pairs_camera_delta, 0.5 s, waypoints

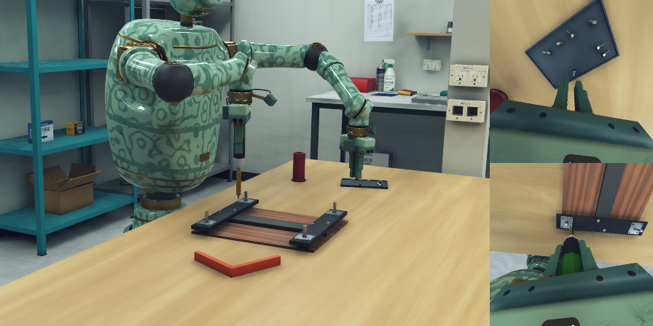R -15 -40 1844, -2 98 20, -11 20 -97, 30. L 349 35 2178, -2 98 19, 58 17 -79, 13. Base. Camera 502, 2 -98 -20

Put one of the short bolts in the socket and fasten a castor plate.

R: position x=+1 y=+0 z=+1 rotation rx=-0.1 ry=+0.0 rz=+0.0 grip=-29 | L: position x=+0 y=+2 z=+1 rotation rx=+0.1 ry=+0.2 rz=-0.1 grip=+10
